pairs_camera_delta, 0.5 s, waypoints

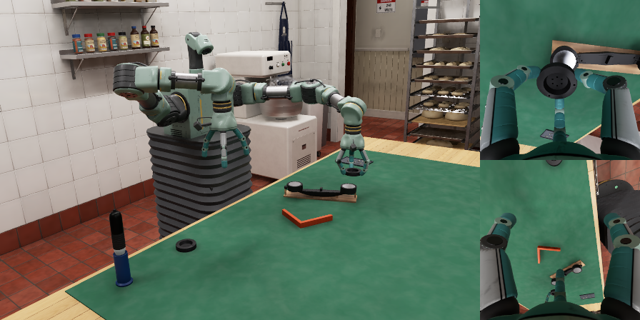R -48 -13 1388, 5 95 30, -1 -30 95, 142, tips 0 -80 147, 70 40 147, -69 40 147. L 436 39 1662, 5 95 30, -95 13 -28, 59, tips 0 34 146, 36 -21 146, -32 -19 146. Base. Camera 671, -5 -95 -30

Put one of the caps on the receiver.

R: position x=+1 y=-1 z=+1 rotation rx=-0.1 ry=+0.0 rz=+0.1 thumb thumb_x=+0 thumb_y=+0 thumb_z=+0 index index_x=+0 index_y=+0 index_z=+0 middle middle_x=+0 middle_y=+0 middle_z=+0 | L: position x=+1 y=+0 z=+1 rotation rx=-0.1 ry=+0.0 rz=+0.1 grip=-15 thumb thumb_x=+0 thumb_y=-16 thumb_z=-6 index index_x=-23 index_y=+11 index_z=-7 middle middle_x=+22 middle_y=+11 middle_z=-8 | base forward=+0 left=-22 turn_left=+0.0
